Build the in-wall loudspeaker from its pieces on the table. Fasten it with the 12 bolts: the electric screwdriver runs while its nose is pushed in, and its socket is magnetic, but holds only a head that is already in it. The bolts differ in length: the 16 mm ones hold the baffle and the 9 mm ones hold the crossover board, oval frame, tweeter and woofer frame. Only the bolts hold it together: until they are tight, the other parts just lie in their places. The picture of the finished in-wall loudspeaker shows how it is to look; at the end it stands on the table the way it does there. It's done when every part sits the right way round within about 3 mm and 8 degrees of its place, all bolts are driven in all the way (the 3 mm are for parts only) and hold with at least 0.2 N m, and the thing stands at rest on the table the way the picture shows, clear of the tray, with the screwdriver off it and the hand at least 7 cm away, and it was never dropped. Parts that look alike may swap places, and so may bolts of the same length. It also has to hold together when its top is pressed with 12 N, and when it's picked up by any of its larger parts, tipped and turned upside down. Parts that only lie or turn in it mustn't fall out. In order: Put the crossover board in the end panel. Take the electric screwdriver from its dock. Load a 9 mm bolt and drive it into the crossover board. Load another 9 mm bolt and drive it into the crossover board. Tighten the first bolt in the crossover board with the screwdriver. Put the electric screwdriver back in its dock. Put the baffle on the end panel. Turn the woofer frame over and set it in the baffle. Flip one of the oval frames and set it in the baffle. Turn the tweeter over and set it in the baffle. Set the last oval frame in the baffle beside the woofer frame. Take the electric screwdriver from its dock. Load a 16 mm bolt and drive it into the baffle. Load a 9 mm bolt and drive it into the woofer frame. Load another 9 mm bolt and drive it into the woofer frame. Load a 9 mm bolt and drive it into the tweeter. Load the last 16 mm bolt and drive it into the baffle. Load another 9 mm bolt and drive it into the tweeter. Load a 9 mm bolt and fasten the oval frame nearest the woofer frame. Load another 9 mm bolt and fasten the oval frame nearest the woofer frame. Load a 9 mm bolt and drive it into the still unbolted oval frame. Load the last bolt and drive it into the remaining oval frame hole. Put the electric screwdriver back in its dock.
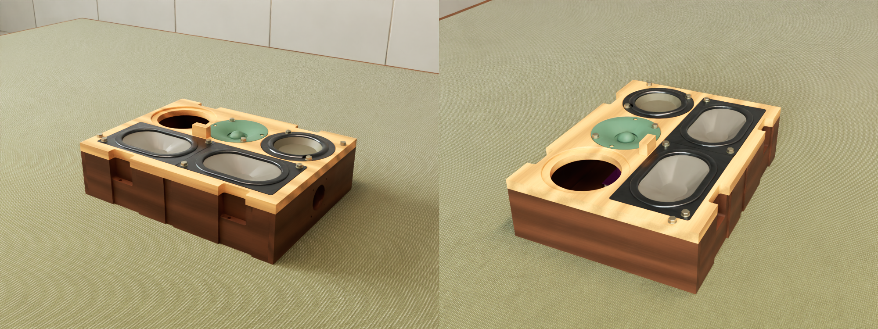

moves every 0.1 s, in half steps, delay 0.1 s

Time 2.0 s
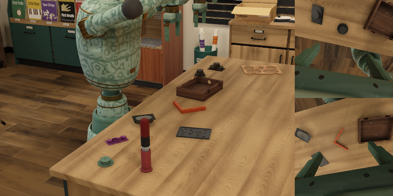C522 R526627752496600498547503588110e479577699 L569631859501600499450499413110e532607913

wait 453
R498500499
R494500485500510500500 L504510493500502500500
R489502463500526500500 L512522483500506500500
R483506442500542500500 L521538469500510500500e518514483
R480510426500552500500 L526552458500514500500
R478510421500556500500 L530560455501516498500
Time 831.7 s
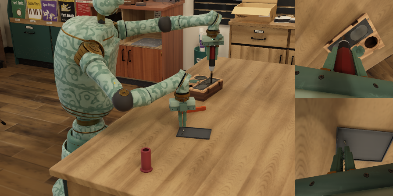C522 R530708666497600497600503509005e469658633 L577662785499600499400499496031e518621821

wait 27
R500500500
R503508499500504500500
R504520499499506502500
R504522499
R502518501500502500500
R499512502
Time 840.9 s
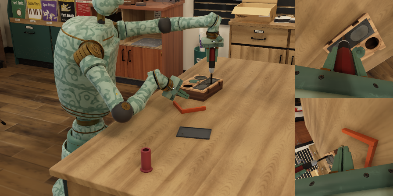C522 R542693729575555536459582460001e467675644 L577664785499600500400499495031e518623822

R505490542449458450500
R503490541449462450500
R503490541449464451500
R505492544447466451500
R505492542445470448500
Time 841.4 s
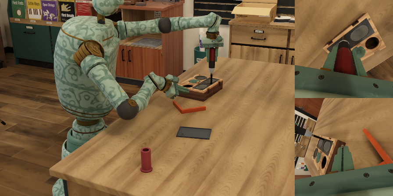C522 R542692742582536545522552417001e474673649 L577664785499600500400499496031e518623822

R504490539445472448500
R503490535449474451500
R502494526465482465500
R502498513
R501500504
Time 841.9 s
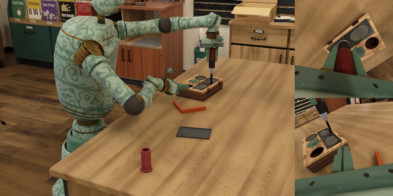C522 R544691750584522550551500414001e479671653 L577664785499600500400499496031e518623822

R499500502500500500500
hold
R500500500
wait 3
L500508500
L500502500
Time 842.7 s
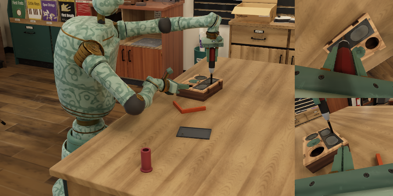C522 R544691750584522550551500414001e479671653 L577664785499600500400499496031e518623822

L500494500
L500490500
L498490499
L497474501
L494454498501498498500
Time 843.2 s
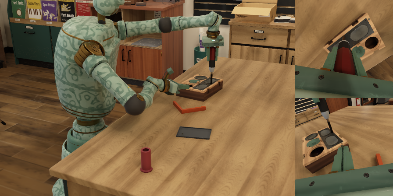C522 R544691750584522550551500414001e479671653 L577663785498600500400498496031e518622821

L477450480500486500500
L461458460500474500500
L447468444500466500500
L438470433500460500500
L435472430500458500500
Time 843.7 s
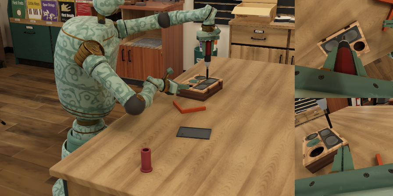C522 R544691750584522550551500414001e479671653 L568652775500600499403500476031e517615822

L433472429499458502500
L433472429499456502500
L434472432500456500500
L436472432500458500500
L439474436499462502500
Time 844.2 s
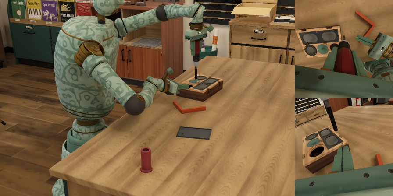C522 R544691750584522550551500414001e479671653 L550645754500600500422500437031e515602815

L456488454499472502500
L476504477498484499500
L490510492498492499500
L494506498
hold
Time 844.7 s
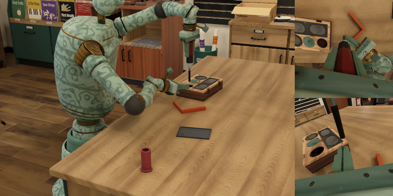C522 R544691750584522550551500414001e479671653 L544645747500600499432499426031e514600812

hold
hold
hold
hold
hold
hold
hold
hold
hold
hold
hold
hold
hold
hold
hold
hold
hold
hold
hold
hold
hold
hold
hold
hold
hold
hold
hold
hold
hold
L498496499
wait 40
L497500501
L492508504
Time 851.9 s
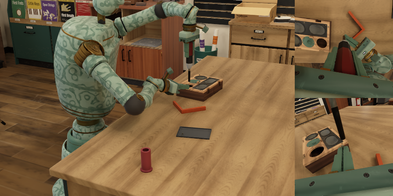C522 R544691750584522550551500414001e479671653 L543645747500600499432499426031e514600812

L490514505
L492512506
L497508503
hold
L498500499
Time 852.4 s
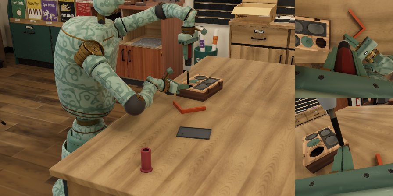C522 R544691750584522550551500414001e479671653 L542649748500600499432499426031e514601814

hold
L498498499500502500500
L498498499500510500500
L498500499500522500500
L500500500500540500500
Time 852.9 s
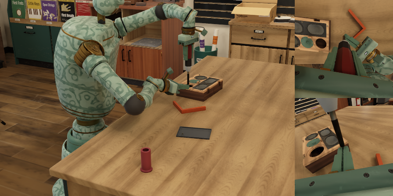C522 R544691750584522550551500414001e479671653 L542650747500600499429499430031e515602814

R500496500500500500500 L500498500500552500500
L499498502500558500500
L497498503500558500500
R497496501 L495500503500558500500
L496500501500558500500
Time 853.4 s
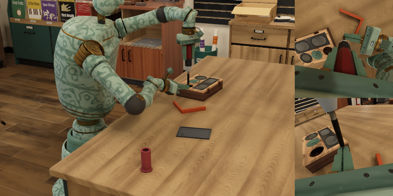C522 R544691750583523550551500414001e479671653 L542649749499600499404499473031e516608815

L497500497500558500500
L499500497500556500500
L501500498500556500500
L500498500500558500500
L500498500500558500500
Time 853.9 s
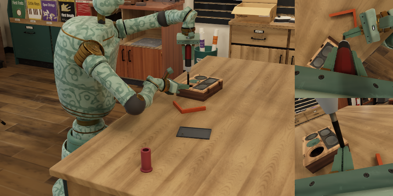C522 R544691750584523550551500414001e479671653 L542650749499600500403499526031e517613813

L497498501498558499500
L497498501498558499500
L498498499500558500500e504528495
L499498497500558500500
L499498497498558499500e501516496
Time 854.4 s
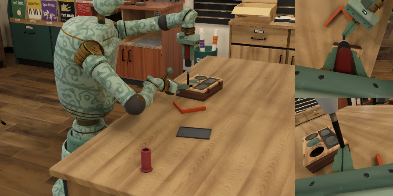C522 R544691750584523550551500414001e479671653 L543650750499600501431499573031e519619812

L498498499498558499500e499504502
L496496501498552499500e499496504
L498496499498530499500
L498494499
hold
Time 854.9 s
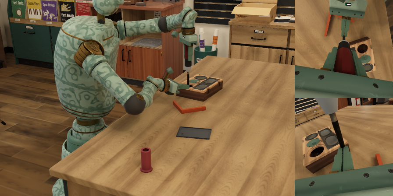C522 R544691750584523550551500414001e479671653 L544650750499600501466499594031e518619812

hold
hold
hold
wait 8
R500500500500500500514
R500500500500500500508
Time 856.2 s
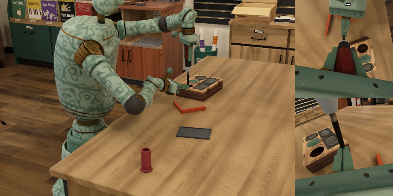C522 R544691750584522550551500414003e479671653 L544650750499600501466499594031e518619812

hold
R497498501
hold
hold
hold
hold
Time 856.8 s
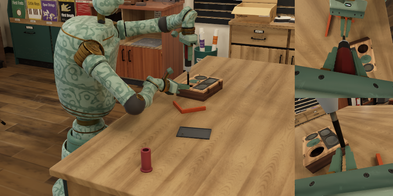C522 R544691750584523550551500414009e479671653 L544650750499600500466500594031e518619812

R498498499 L500494500
R493498496 L501480504500496500500
R487496494 L504470512500488500500
R482494492 L515480532500472500500
R478492489 L527496551500454500500
R478492489 L532506561500446500500
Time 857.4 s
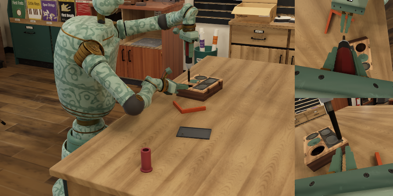C522 R542691749584522550551500414009e478671651 L545646753499600500456499590031e518616815

R479494487499500502500 L532508563500446500500
R485498474493500508500 L530508563502446501500
R491504457489498515503 L530506561502444501500
R495510433481496525503 L533506559501444498500
R493514413476496534495 L533506559501446498500
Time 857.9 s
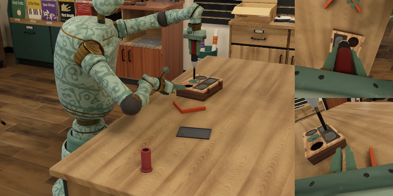C522 R537691740581532549552499415012e475663642 L554649771499600500415499552031e516614829

R490512404473496537500 L532506561500446500500
R488514403470496539488 L530506561500446500500
R488514401470496539500 L529508560500448500500
R489512399470496539500 L527514553500452500500
R487510399472496539500 L515522532500470500500
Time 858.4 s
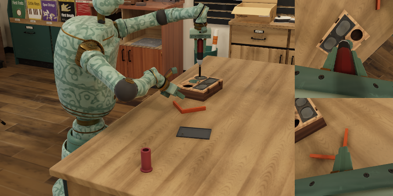C522 R534694717565565540555496417000e471644630 L562652785499600499400499509031e514613835

R488508397472496541500 L504528512
R486508394474494542500 L499518502
R486506396475494542500 L498506499
R483506398474494542500 L498500499
R483506398474492542500
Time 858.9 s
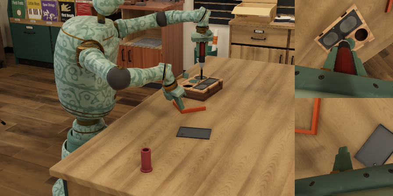C522 R530697688534591523561498420000e466630624 L564658789499600499400499496031e514616838

R485506398474492542500
R486506403477494539500
R488522427482496530500
R493538451487496521500
R496544475e518510510
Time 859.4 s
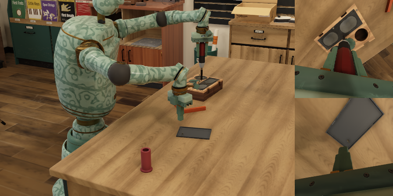C522 R526700662499600504565504424000e469628626 L564658789499600499400499496031e514617838

R499538491495500503500
R499522497
R498510499
hold
hold
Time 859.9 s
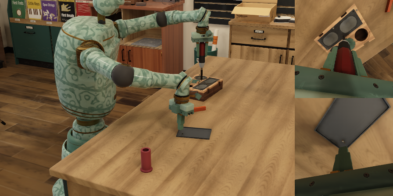C522 R525707660496600501566504425000e471629627 L564658789499600499400499496031e514617838

hold
hold
hold
hold
hold
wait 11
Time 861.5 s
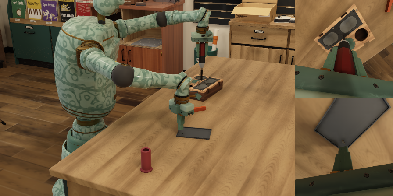C522 R525707660496600501566503425000e471629627 L564658789499600499400499496031e514617838

hold
hold
hold
hold
hold
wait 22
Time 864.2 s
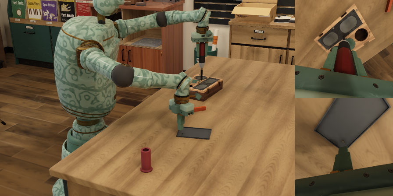C522 R525707660496600501566503425000e471629627 L564658789499600499400499496031e514617838

hold
hold
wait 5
R501504503503498499500 L497496503
R506510506504498495500 L495498509
R510514509504496493500 L497502509
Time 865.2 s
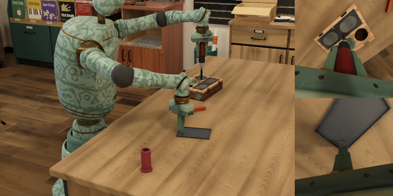C522 R526708660497600502566503425000e471630627 L564658790499600499400499496031e514617838

R511514510504496495500 L498506506
R508514507503498497500 L497506501
R503512503 L498504499
R498510499 L498502499
R498508499 L498500499
